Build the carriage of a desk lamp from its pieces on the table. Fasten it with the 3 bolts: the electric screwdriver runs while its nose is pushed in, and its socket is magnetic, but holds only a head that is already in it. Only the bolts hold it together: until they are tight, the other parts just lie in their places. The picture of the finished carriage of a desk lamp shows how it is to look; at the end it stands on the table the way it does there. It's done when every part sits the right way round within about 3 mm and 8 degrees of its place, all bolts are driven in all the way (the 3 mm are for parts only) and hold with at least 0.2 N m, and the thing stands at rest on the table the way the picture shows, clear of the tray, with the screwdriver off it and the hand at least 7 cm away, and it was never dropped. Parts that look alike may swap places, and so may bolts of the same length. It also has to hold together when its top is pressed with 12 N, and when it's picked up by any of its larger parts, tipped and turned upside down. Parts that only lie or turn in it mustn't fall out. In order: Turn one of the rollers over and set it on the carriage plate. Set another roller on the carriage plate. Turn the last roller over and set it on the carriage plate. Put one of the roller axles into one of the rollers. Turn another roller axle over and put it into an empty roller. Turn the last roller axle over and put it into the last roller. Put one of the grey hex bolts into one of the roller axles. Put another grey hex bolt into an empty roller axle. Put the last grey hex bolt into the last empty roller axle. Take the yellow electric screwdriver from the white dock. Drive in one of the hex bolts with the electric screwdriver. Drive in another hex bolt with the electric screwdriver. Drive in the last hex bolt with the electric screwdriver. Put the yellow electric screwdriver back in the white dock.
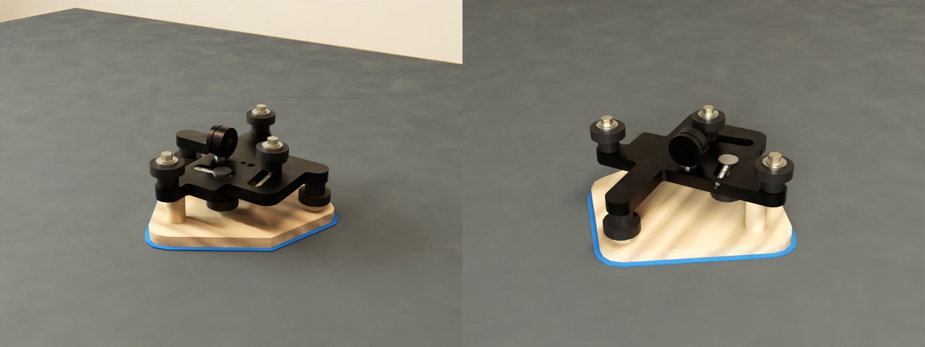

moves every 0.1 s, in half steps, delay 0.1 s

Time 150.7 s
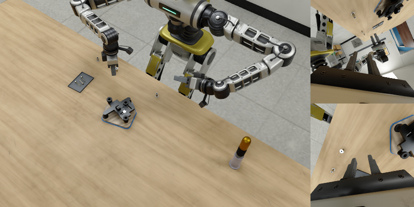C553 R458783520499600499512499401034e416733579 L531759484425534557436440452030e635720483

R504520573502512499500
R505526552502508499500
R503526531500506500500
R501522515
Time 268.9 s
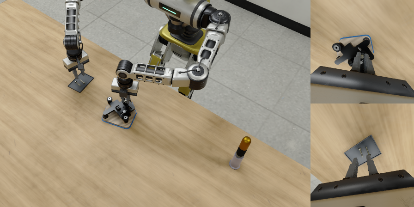C553 R415793513499600500423499436026e414719583 L475787471496600501600504504011e548731461

L500502500500388500500
L500502500500388500500e500500500
L500502500500388500500
hold
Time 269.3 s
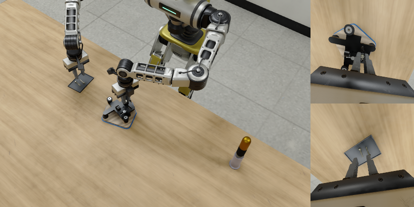C553 R415793514499600500423499436026e414719583 L475787471496600498564504577011e548732461

L500504500500524500500
L500504500500588500500
L500504500500608500500
L499504498499612498500
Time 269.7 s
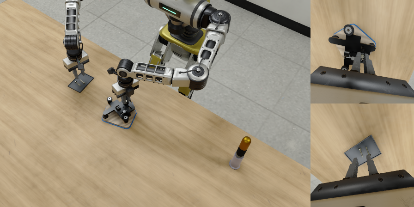C553 R415793513499600500423499436026e414719583 L475787471496600500590504544011e548731461

L499504498499612498500
L500504500500612500500
L500502500500612500500
L500502500500612500500
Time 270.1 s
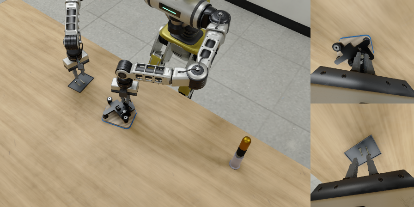C553 R415793513499600500423499436026e414719583 L475787471498600503594503465011e547730461

L500502500500612500500
L500502500500612500500
L500502500500612500500
L500502500500612500500
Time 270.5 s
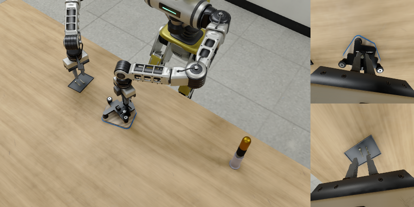C553 R415793513499600500423499436026e414719583 L475787471501600503539503408011e546729461

L500502500500612500500
L500502500500614500500
L500502500500612500500
L500502500500610500500
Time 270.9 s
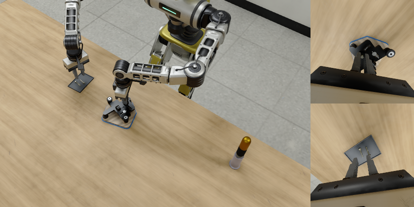C553 R415793513499600500423499436026e414719583 L474787471503600501459502409011e545728462

L500502500500610500500
L500502500502612499500
L500502500502612499500
L500502500500610500500
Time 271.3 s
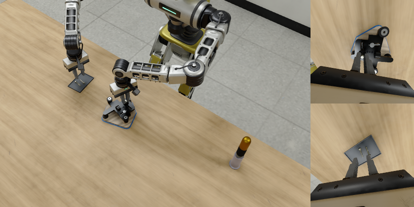C553 R415793513499600500423499436026e414719583 L474787471503600499406503467011e544727462

L500502500500610500500
L500502500500610500500
L500502500500610500500
L500502500500610500500
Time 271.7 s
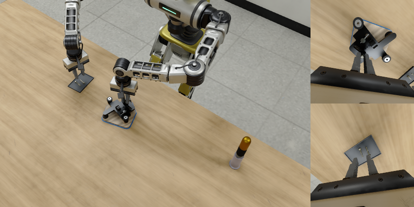C553 R415793513499600500423499436026e414719583 L474787471501600496417503555011e545726461

L500502500500610500500
L500502500500610500500
L500502500499610498500
L500502500499584498500
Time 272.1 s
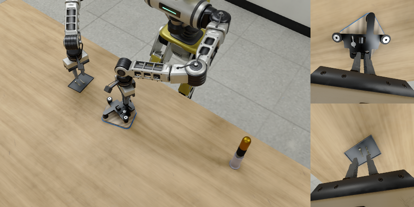C553 R415793513499600500423499436026e414719583 L474787471498600496481503598011e546725461

L500500500500542500500
L500498500
L500494500
hold
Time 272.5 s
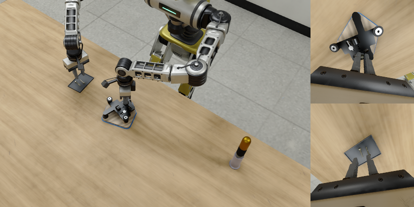C553 R415793513499600500423499436026e414719583 L474787471498600497491503600011e546725461

L500492500
hold
hold
hold
hold
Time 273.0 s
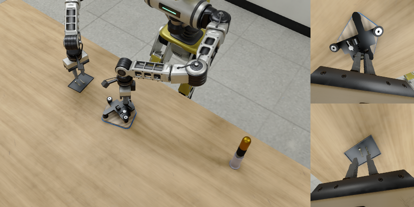C553 R415793513499600500423499436026e414719583 L474787471498600497491503600011e546725461

hold
hold
hold
hold
